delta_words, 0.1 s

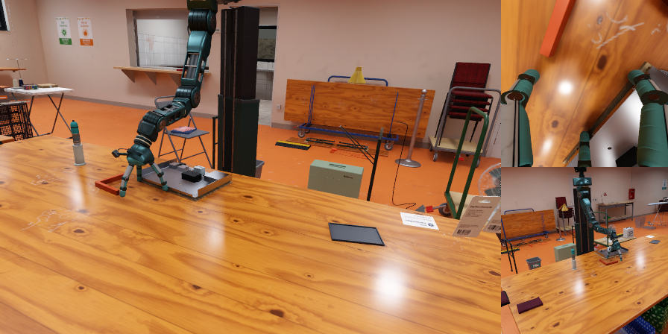R -379 473 1066, 0 100 -1, 55 1 83, 148, tips 0 -84 153, 71 41 153, -73 42 152. Base. Camera 494, 2 34 94, 100 -5 0

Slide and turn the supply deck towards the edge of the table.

R down 1 away 15 tipaway 1 cw 3t500500500i512507493m500500500 B500500500
